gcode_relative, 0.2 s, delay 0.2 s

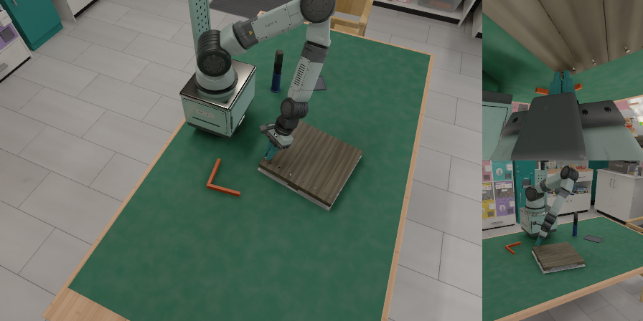R 264 -141 70, -22 -37 -90, 86 -52 0, 6. Camera 463 -848 1108, -23 51 -83, 91 41 0

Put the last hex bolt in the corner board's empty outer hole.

G91 G1 X-0.5 Y-0.8 Z-1.1 A0.0 B0.0 C0.0 S0.1
